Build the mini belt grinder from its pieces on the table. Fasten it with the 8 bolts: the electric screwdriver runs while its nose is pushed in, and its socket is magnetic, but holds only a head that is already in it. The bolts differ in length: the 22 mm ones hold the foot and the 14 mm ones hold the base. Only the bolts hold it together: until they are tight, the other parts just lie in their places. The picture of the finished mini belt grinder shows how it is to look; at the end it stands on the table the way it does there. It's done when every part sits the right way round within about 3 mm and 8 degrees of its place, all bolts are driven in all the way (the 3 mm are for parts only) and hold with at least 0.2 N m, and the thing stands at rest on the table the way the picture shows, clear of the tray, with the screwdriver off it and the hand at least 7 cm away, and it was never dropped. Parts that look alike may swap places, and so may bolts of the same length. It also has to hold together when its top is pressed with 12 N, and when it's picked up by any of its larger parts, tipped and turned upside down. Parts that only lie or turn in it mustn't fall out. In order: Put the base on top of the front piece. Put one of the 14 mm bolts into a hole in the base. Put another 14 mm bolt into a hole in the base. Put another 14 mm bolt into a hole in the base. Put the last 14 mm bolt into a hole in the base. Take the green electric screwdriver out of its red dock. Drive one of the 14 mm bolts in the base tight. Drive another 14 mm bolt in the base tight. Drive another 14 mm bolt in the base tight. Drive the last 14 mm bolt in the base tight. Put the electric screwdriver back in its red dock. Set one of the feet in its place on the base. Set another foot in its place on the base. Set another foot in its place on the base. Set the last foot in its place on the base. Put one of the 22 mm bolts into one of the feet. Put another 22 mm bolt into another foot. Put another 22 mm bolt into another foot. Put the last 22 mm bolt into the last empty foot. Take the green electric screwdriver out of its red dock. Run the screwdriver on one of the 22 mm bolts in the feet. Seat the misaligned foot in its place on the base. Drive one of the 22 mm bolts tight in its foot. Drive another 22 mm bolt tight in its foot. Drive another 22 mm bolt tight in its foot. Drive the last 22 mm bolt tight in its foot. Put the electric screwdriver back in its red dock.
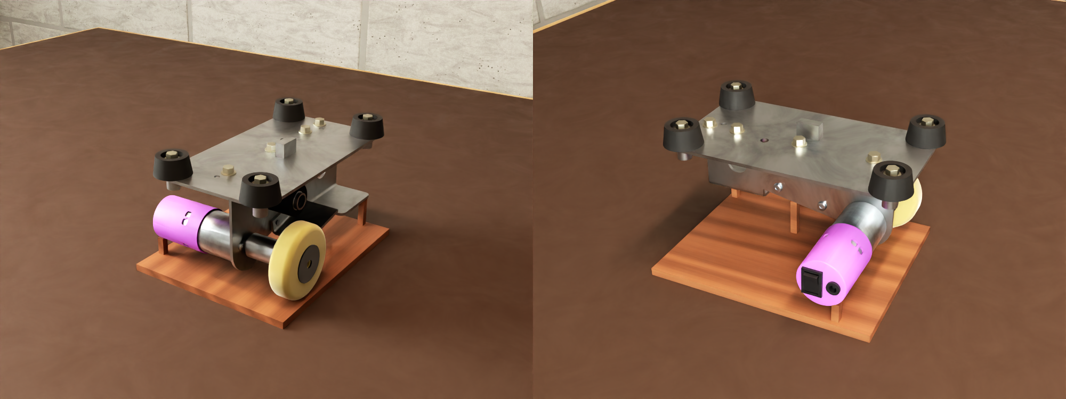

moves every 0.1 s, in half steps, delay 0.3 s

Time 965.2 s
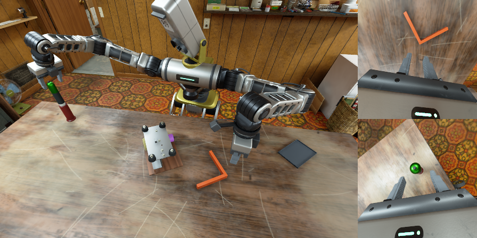C543 R352601417463591521548500588064e393575470 L548619332500600500532500595031e604586371

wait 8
R497504500
R494512501
R489528505
R484542505
R481548509499500502500
R483546510
R483542510e492532511
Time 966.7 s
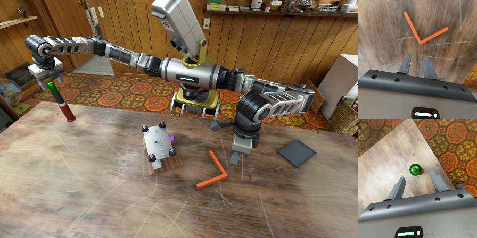C543 R351605418463591521548500588064e393577471 L548619332500600500532500595031e604586371

R486536509
R489524505
R495512504
hold
R499502502
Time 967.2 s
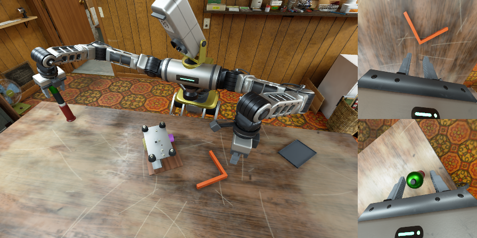C543 R346616420462590520548500588064e391584474 L548619332500600500532500595031e604587371

R500500500500500500460
R500500500500500500460
R500500500500500500460
R500500500500500500469
hold
